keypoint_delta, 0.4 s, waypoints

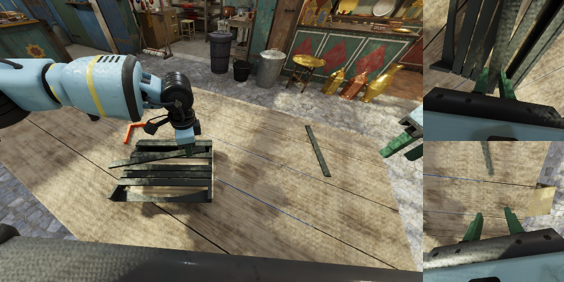R 462 280 204, 0 100 0, 99 0 -16, 46. L -76 375 290, 1 100 0, -20 0 98, 23. Base. Head 4 49. Camera 537, 0 75 66, 100 0 0

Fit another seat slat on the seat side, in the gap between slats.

R500500500499500499499501500 L525520494507501477490501520 B500500500
